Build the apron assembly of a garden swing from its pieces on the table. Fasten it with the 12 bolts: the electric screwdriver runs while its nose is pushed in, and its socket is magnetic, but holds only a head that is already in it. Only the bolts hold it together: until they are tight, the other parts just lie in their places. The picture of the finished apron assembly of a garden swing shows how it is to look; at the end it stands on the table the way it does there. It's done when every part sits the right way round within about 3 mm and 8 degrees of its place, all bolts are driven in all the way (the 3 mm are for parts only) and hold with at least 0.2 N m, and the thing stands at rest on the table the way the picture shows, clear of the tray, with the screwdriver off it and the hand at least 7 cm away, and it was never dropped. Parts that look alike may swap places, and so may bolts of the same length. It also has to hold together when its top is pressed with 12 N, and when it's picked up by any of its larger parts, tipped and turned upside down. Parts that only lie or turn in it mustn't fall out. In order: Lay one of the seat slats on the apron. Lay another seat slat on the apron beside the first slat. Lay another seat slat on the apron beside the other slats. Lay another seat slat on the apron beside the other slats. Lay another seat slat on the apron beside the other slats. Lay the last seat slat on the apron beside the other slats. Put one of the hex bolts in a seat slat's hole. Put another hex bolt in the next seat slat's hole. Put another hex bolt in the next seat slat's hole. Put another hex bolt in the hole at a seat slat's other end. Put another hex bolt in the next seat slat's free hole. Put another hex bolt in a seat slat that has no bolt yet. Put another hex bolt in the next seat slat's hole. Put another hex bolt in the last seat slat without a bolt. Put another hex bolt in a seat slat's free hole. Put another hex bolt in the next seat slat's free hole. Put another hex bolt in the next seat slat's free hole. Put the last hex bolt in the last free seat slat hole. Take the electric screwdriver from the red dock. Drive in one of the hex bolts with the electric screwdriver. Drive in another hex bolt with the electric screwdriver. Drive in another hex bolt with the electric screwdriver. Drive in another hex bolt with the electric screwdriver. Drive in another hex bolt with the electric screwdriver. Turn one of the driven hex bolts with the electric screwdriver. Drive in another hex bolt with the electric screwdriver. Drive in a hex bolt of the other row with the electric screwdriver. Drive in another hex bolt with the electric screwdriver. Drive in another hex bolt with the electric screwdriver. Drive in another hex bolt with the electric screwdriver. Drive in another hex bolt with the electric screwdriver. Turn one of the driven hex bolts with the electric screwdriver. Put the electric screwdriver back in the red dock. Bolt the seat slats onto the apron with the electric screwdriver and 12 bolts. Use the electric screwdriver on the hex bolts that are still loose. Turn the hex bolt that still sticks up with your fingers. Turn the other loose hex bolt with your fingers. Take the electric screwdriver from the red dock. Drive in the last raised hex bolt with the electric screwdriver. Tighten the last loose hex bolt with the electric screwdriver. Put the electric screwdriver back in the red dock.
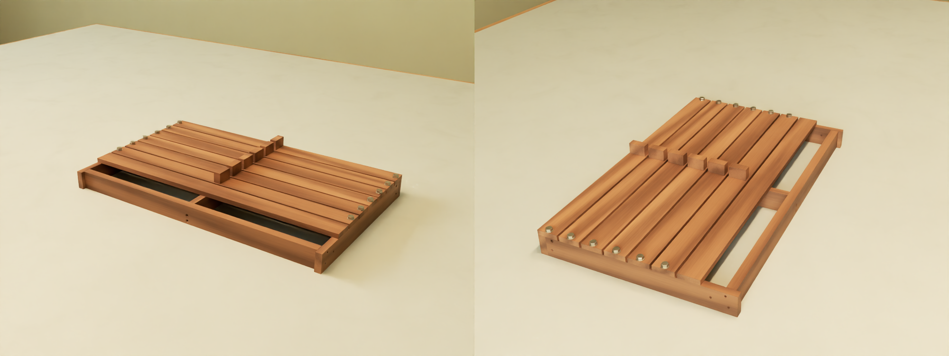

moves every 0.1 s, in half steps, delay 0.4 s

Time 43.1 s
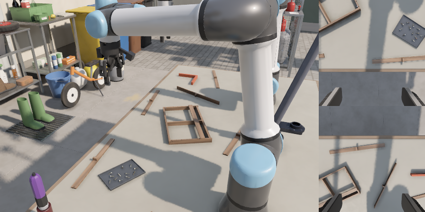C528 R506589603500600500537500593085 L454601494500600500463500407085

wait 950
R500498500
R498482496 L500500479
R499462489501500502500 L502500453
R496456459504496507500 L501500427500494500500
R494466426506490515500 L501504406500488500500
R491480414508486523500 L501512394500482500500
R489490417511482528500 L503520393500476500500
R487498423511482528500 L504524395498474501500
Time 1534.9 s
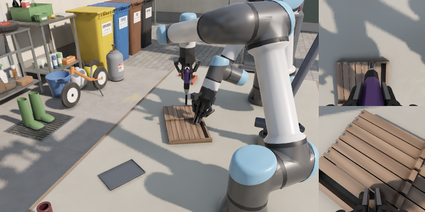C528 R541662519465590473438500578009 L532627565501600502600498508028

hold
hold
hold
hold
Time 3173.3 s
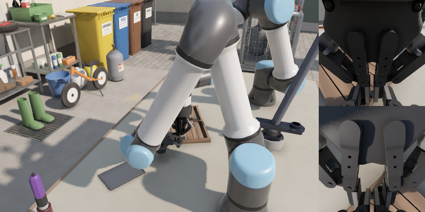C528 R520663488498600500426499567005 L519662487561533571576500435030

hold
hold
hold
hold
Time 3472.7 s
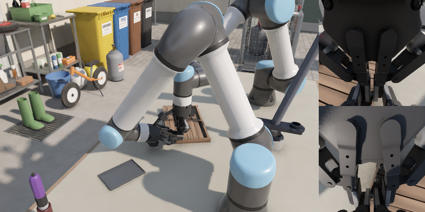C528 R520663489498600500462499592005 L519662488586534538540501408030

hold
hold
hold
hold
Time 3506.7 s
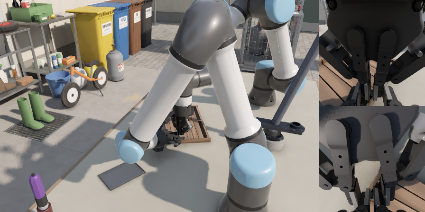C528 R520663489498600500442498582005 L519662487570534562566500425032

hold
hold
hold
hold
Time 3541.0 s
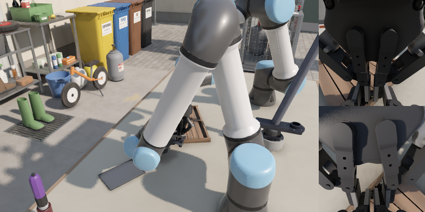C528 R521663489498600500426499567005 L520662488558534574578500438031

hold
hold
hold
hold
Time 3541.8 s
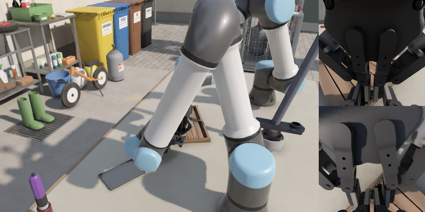C528 R521663489498600500426499567005 L520662488558534574578500438031

hold
hold
hold
hold
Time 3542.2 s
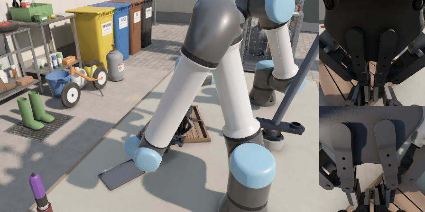C528 R521663489498600500426499567005 L520662488558534574579500438031

hold
hold
hold
hold
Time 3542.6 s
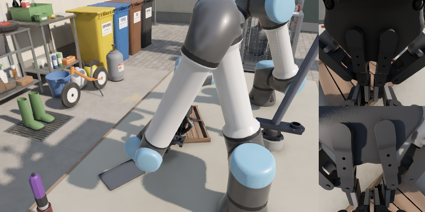C528 R521663489498600500425499567005 L520662488558534574579500439031

hold
hold
hold
hold
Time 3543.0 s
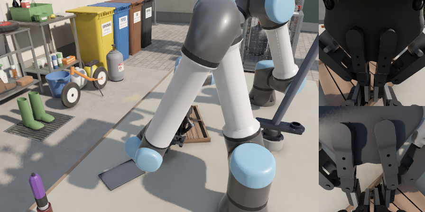C528 R521663489498600500425499567005 L520662488557534574579500439031

hold
hold
hold
hold
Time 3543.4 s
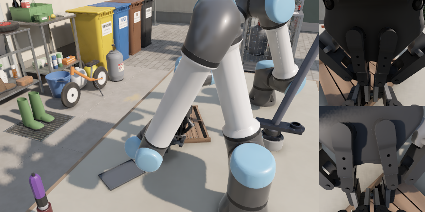C528 R521663489498600500425499566005 L520662488557534574579500439031

hold
hold
hold
R509542504501498497500
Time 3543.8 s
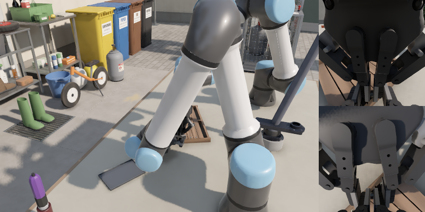C528 R521663489498600500425499566005 L520662488557534574579500439031

R509542504501496497500
hold
R509542504501494497500
hold
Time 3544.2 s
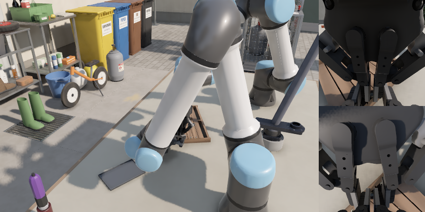C528 R521663489498600500425499566005 L520662488557534574579500439031

R509542504501494497500
hold
hold
hold
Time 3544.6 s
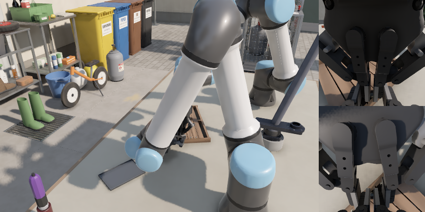C528 R521663489498600500425499566005 L520662488557534575579500439031

hold
hold
hold
hold
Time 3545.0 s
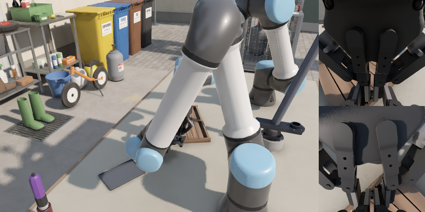C528 R521663489498600500424499565005 L520662488557534575579500439031

hold
hold
hold
hold
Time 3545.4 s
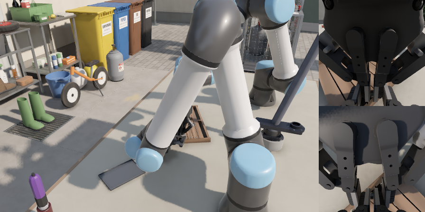C528 R521663489498600500424499565005 L520662488557534575579500439031

hold
hold
hold
hold
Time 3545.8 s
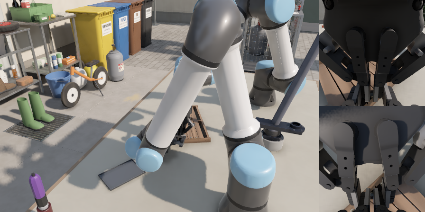C528 R521663489498600500424499565005 L520662488557534575579500439031

hold
hold
hold
hold
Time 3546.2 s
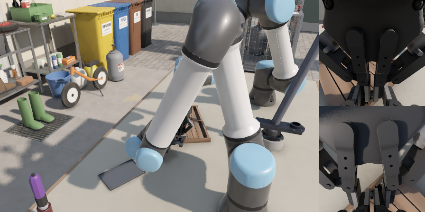C528 R521663489498600500424499565005 L520662488557534575579500439031

hold
hold
hold
hold
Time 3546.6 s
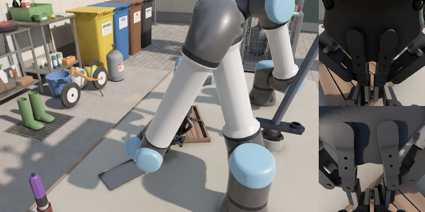C528 R521663489498600500424499565005 L520662488557534575579500439031

hold
hold
hold
hold
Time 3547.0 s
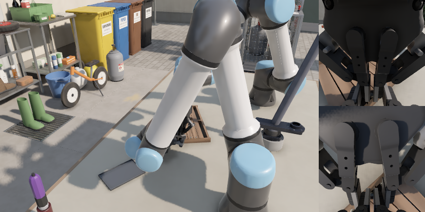C528 R521663489498600500424499565005 L520662488557534575579500439031

hold
hold
hold
hold
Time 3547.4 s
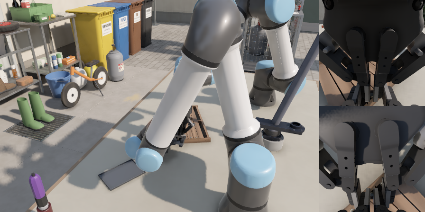C528 R521663489498600500424499564005 L520662488557534574579500439031

hold
hold
hold
hold
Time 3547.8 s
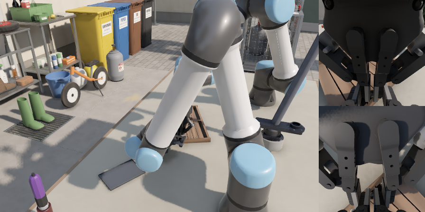C528 R521663489498600500424499564005 L520662488557534574579500439031

hold
hold
hold
hold
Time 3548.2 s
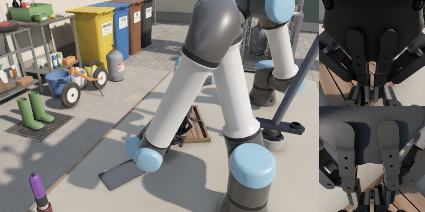C528 R521663489498600500424499564005 L520662488557534574579500439030

hold
hold
hold
hold
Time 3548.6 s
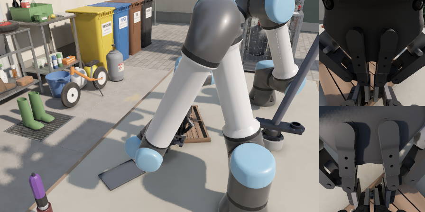C528 R521663489498600500423499564005 L520662488557534574579500439030

hold
hold
hold
hold
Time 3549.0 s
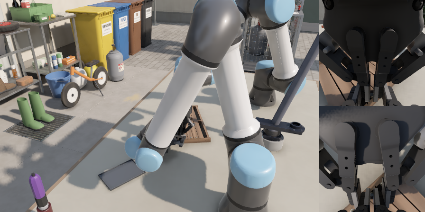C528 R521663489498600500423499564005 L520662488557534574579500439030

hold
hold
hold
hold
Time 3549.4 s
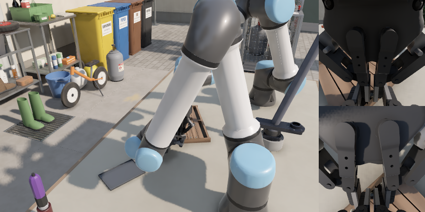C528 R521663489498600500423499564005 L520662488557534574579500439030

hold
hold
hold
hold
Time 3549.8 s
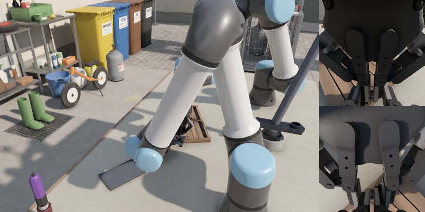C528 R521663489498600500423499564005 L520662488557534574579500439030

hold
hold
hold
hold
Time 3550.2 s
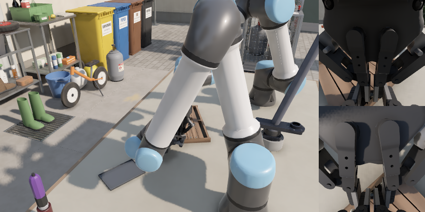C528 R521663489498600500423499564005 L520662488557534574579500439030

hold
hold
hold
hold
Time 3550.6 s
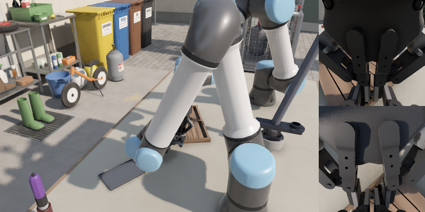C528 R521663489498600500423499564005 L520662488557534574579500439030

hold
hold
hold
hold
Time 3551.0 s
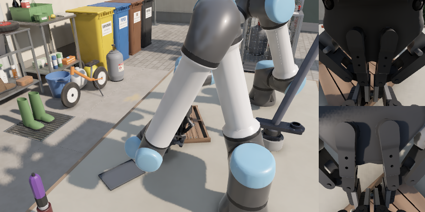C528 R521663489498600500423499564005 L520662488557534574579500439030

hold
hold
hold
hold
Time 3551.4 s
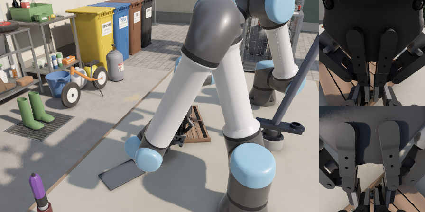C528 R521663489498600500423499564005 L520662488557534574579500439030

hold
hold
hold
hold
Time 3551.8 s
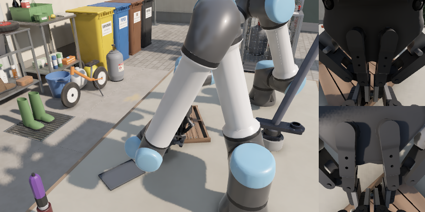C528 R521663489498600500423499564005 L520662488557534574579500439030

hold
hold
hold
hold
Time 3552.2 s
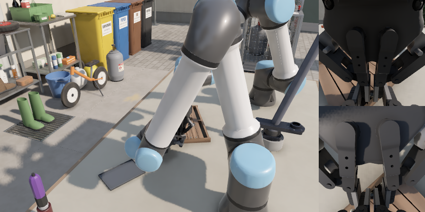C528 R521663489498600500423499564005 L520662488558534574579500439030

hold
hold
hold
hold
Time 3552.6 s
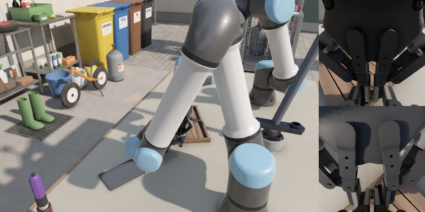C528 R521663489498600500423499564005 L520662488558534574579500439030

hold
hold
hold
hold
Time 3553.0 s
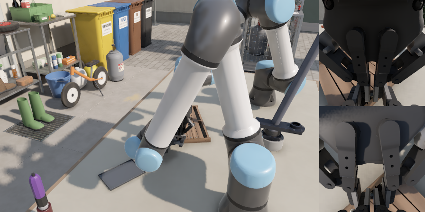C528 R521663489498600500423499564005 L520662488558534574579500439030

hold
hold
hold
hold
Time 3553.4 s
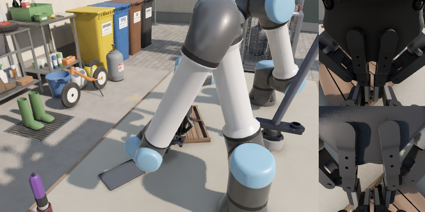C528 R521663489498600500423499564005 L520662488558534574579500439030

hold
hold
hold
hold
